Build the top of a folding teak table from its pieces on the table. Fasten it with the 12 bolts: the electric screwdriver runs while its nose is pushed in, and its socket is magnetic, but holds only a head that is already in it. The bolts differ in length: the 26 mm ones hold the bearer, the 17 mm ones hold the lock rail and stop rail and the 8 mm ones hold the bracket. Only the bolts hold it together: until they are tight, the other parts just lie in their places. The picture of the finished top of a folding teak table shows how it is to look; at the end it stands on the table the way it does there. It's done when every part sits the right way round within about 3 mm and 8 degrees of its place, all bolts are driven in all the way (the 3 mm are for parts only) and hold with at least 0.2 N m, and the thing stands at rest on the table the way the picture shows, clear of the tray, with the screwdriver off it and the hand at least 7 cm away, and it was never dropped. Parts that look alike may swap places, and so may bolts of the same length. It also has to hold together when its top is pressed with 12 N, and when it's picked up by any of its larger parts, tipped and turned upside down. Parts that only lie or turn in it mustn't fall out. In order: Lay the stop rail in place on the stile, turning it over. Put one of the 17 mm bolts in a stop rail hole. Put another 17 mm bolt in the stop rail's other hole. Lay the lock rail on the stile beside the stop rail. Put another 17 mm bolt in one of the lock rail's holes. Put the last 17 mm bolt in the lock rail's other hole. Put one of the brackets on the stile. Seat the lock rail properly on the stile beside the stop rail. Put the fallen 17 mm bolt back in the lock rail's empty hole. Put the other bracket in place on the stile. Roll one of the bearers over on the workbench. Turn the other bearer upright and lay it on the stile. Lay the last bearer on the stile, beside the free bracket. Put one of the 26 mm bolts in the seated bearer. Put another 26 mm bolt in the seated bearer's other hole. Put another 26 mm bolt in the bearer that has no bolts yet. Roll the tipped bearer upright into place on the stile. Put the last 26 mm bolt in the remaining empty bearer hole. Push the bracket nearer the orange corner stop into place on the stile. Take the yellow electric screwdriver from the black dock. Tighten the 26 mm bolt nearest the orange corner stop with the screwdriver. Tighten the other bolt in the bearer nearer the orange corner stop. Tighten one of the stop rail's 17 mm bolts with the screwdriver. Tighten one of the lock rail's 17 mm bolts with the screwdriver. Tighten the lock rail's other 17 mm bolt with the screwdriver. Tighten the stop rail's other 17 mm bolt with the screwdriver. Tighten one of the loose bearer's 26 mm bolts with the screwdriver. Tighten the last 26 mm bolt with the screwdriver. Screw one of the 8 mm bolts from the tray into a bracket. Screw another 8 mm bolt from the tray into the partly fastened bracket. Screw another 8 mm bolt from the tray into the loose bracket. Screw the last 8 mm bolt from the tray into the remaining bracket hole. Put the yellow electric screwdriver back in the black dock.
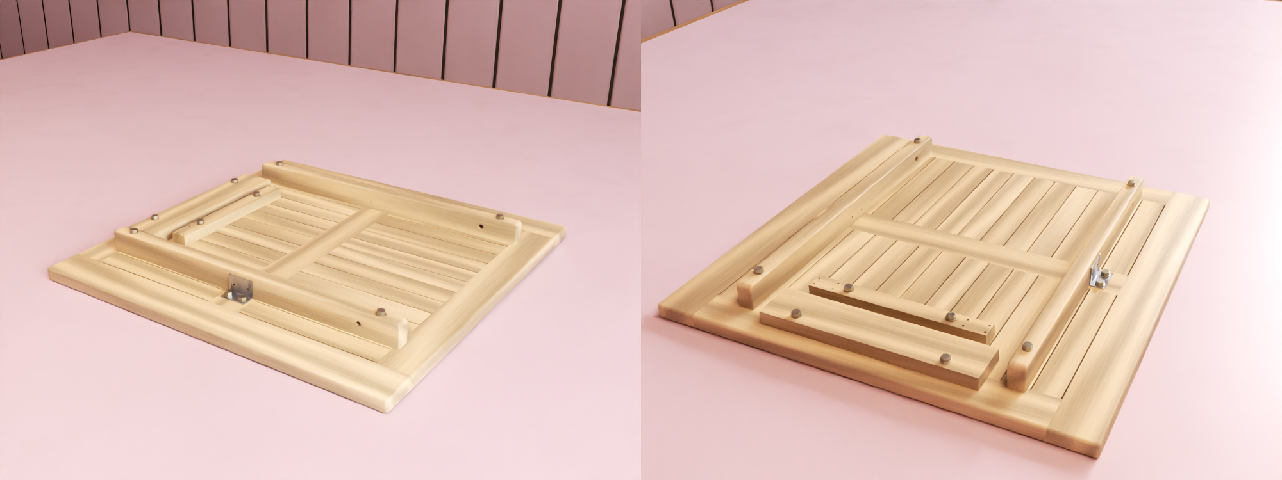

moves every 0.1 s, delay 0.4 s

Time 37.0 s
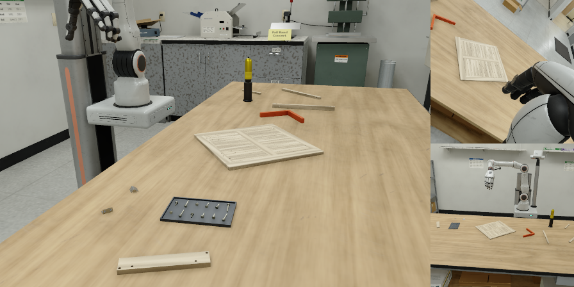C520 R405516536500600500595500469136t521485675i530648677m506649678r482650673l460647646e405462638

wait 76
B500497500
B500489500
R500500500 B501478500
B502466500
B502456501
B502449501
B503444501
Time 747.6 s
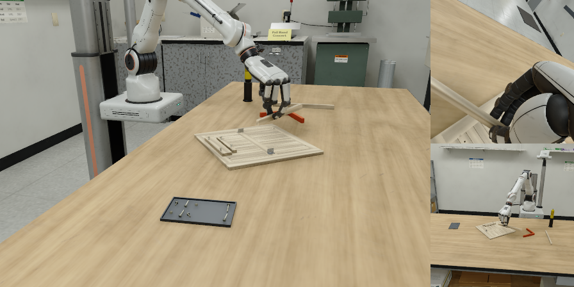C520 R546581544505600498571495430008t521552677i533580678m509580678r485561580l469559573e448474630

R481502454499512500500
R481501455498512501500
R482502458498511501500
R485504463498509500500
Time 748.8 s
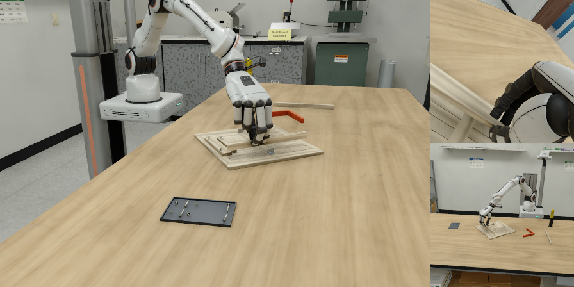C520 R526587497503600496537495407008t521552677i533580678m509580678r485561580l469559573e451489609

Rt501509497
hold
hold
hold
hold
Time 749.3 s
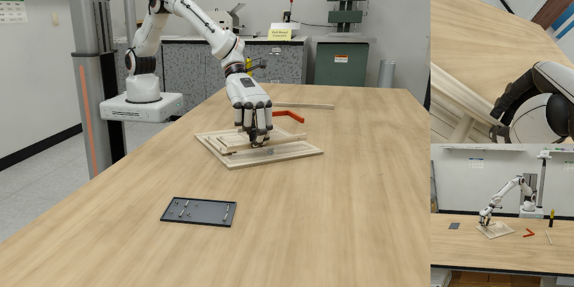C520 R526588497502600495537494407008t521552677i533580678m509580678r485561580l469559573e452489608

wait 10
R500501502500501500500
R500504502
R500506502
R499505500
R499504500
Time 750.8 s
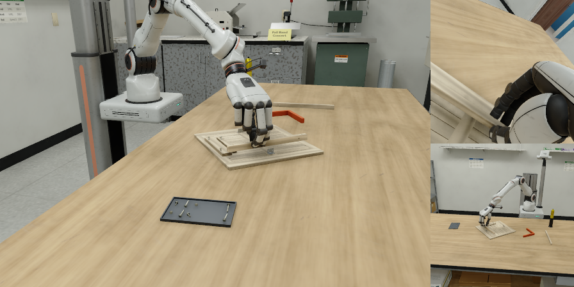C520 R526588497502600495537494407007t522552676i533580678m509580678r485561580l469559573e452489608

R500503499
R500501499
hold
hold
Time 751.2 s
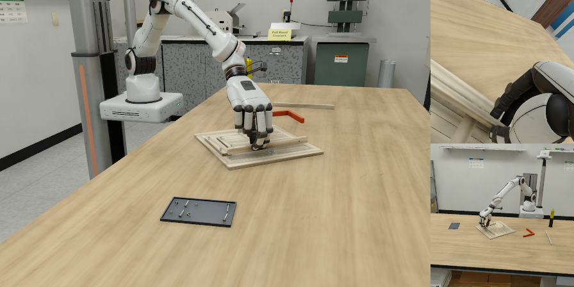C520 R526591497502600495537494407007t522552676i533580678m509580678r485561580l469559573e452490608

hold
hold
hold
hold
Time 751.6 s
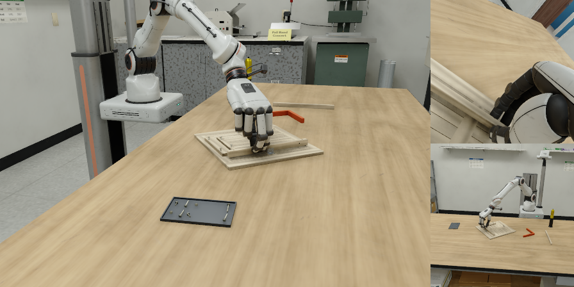C520 R526592496502600495536494407007t522552676i533580678m509580678r485561580l469559573e453491607

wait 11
R500499501
R500500501500500499500
R500501501
R499502501
R500502501
hold
hold
hold
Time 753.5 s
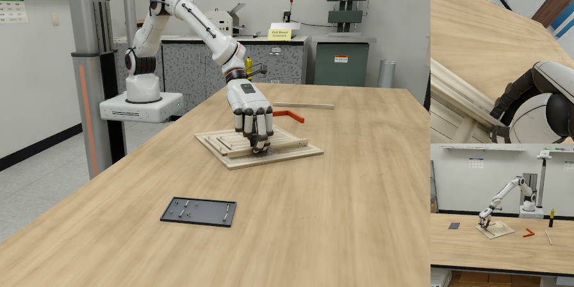C520 R526593496503600495536494407007t522552676i533580678m509580678r485561580l469559573e453491607

hold
hold
hold
R499504502501499500500t500505499
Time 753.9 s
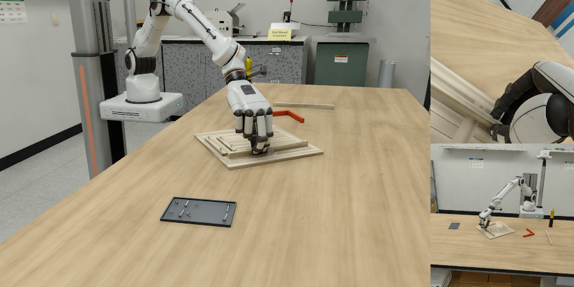C520 R527593496503600495536494407002t522556675i533579677m509579678r485561579l469559573e453491607

R499504502t500501500m500499499
R499503501i500500501r500499501
R499503502r500499502l501499501
R499500501l501499502
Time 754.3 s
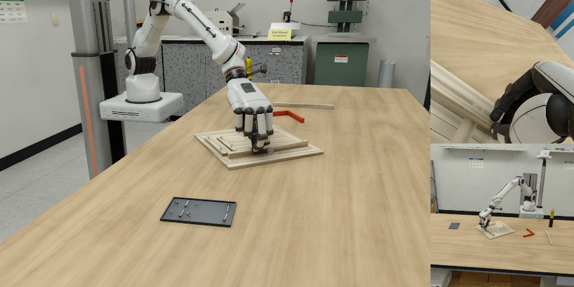C520 R527592496503600494536494407000t522557675i533577677m509578677r485561580l468559573e453491607

R499501502m500500501r500499502
R498500502l501500502
R498499501
Ri500499499r500500501
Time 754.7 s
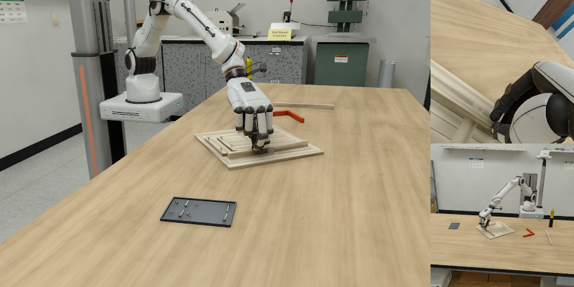C520 R527591496504600495537494407000t522558674i533577677m509577676r485561580l469559573e452490607

R500499500t500501500m500499499
hold
R500498500
R500498501t500501500r500500499l500500499
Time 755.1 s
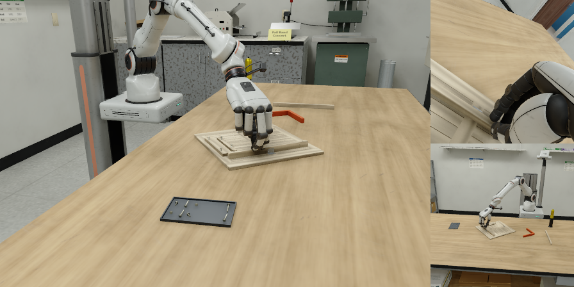C520 R526591497503600495537494407000t522558675i533577678m509577677r486559583l470558575e452490607

R500499502t500501500i500499500m500499500r500501498
Rt500502500l500501498
R498499502t499500500
Rt500501500
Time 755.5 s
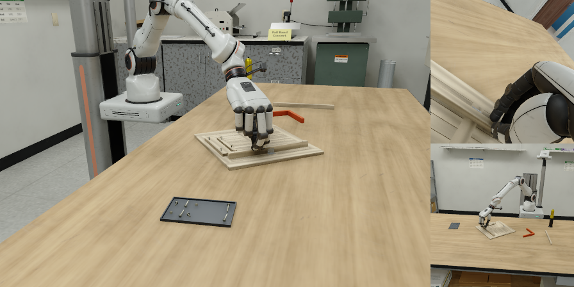C520 R527591496503600495537494407000t522559675i533576677m509576676r486559583l470558576e452490607

R498499501
R499499500t500499500l500499501
R500499500t500501500i500499500m500499500
Rt500499500
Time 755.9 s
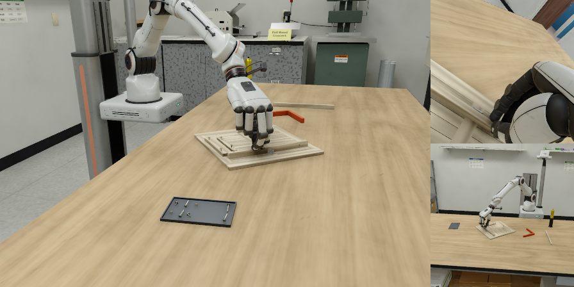C520 R527591497503600495537494407000t522560675i533576677m509576676r486560582l469559574e452490607

Rr500499501
Rt500501500i500499500m500499500
Rt500503500i500499500r500500499l500501499
hold
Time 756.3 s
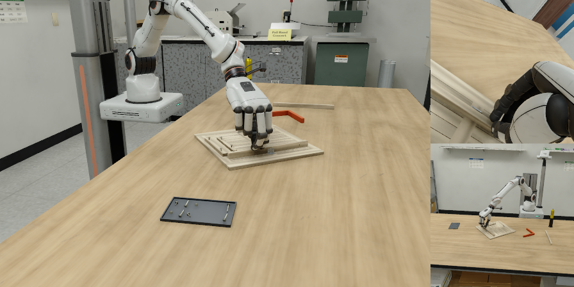C520 R526591496503600495537494407000t522560675i533576677m509576676r486560582l469558574e452490607

Ri500498499m500498499r500501497l500501498
Rt500502499
Rt500503499m500497499r500501499
hold
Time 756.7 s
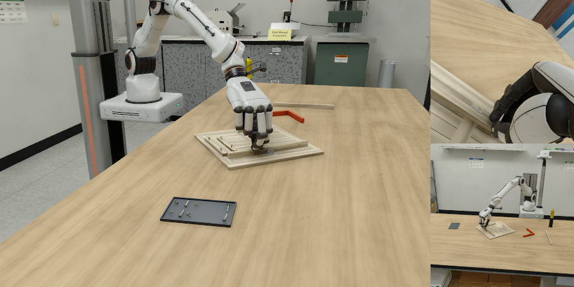C520 R527591496503600495537494407000t522560675i533575677m509575677r486559583l469558575e452490607

R499497501i499499500
hold
Rt500502499r499500499
Rt500499500i500500501m500500499r499500500
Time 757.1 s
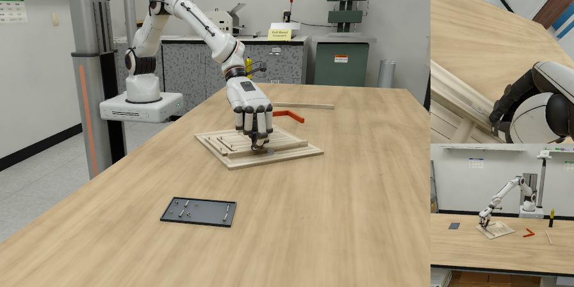C520 R527591496503600495537494407000t522561675i533574676m509575677r486561579l469559573e452490607

Rt500493501i501506501m500506501r500498505l501498504
Rt500485502i501512501m500513502r500498507l500498506
Rt499484502i500513501m500514502r501496511l501496509
R500498501i500510500r500497510l501498508
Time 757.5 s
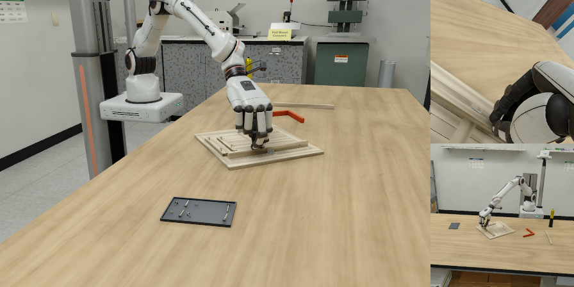C520 R526590496503600495537494407000t522562675i533574677m509574676r486561580l469559573e452490607

Rr500499507l501499506
Rt500498500
hold
hold
